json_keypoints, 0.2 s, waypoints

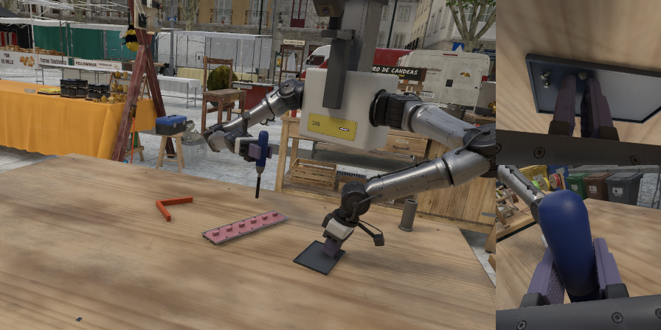R 446 -9 238, 26 96 1, 96 -26 1, 31. L 430 264 19, 4 -23 -97, 99 16 0, 10. Base. Camera 1240 689 501, -69 -66 -28, -71 70 9
{"right": {"points": [414.1, -124.7, 236.9, 421.0, -2.2, 238.0, 470.5, -15.8, 238.6]}, "left": {"points": [425.5, 291.5, 135.8, 444.9, 266.1, 19.1, 415.3, 261.2, 19.1]}, "base": [0.0, 0.0, 0.000]}

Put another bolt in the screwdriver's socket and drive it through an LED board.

{"right": {"points": [414.5, -125.0, 237.0, 436.3, -6.6, 238.6, 455.8, -11.9, 238.9]}, "left": {"points": [425.3, 291.5, 134.8, 443.4, 265.8, 18.1, 416.7, 261.4, 18.1]}}
